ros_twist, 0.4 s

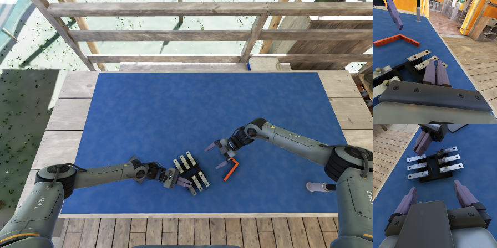R 343 -141 108, -38 64 -67, 86 50 -1, 94. L 215 -11 73, -30 -91 -28, -95 31 0, 7. Base. Head 0 68. Camera 217 0 905, 37 0 -93, 0 -100 0

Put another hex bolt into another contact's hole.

right_twist: {linear: {x: 0.000, y: 0.000, z: 0.000}, angular: {x: 0.00, y: 0.00, z: 0.00}}
right_gripper: {position: 0.094}
left_twist: {linear: {x: 0.003, y: -0.002, z: -0.013}, angular: {x: 0.00, y: 0.01, z: -0.01}}
left_gripper: {position: 0.022}
cmd_vel: {linear: {x: 0.000, y: 0.000}, angular: {z: 0.000}}
head: {pan: 0.00, tilt: 0.00}
